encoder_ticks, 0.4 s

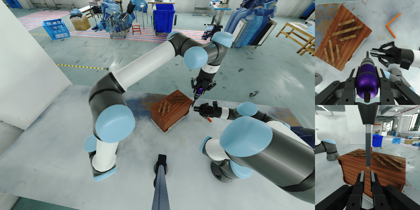R joints -33 -17 139 54 25 21, 384 -208 235, 17 97 -16, 98 -18 0, 12. L joints 49 26 49 75 90 45, 392 -171 406, 0 1 -100, -7 -100 -1, 35. Camera -87 11 856, 60 9 -80, 15 -99 0
1674,1856,3625,2665,2328,2282,12,2609,2343,2608,2901,3074,2566,35

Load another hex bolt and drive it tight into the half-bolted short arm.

1571,1866,3603,2651,2453,2162,12,2557,2261,2722,2931,3071,2528,26
